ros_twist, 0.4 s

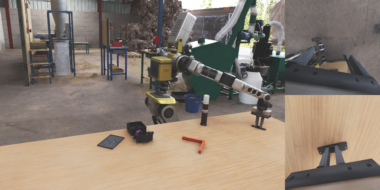R 401 -573 16, 0 0 -100, 36 -93 0, 17. L 343 275 262, -1 0 -100, 94 -34 -1, 110. Base. Camera -911 -1646 643, 37 88 -28, 92 -38 3

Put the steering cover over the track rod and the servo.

right_twist: {linear: {x: -0.001, y: 0.004, z: 0.032}, angular: {x: 0.00, y: 0.00, z: 0.04}}
right_gripper: {position: 0.000}
left_twist: {linear: {x: 0.000, y: 0.000, z: 0.000}, angular: {x: 0.00, y: 0.00, z: 0.00}}
left_gripper: {position: 0.110}
cmd_vel: {linear: {x: 0.000, y: 0.000}, angular: {z: 0.000}}
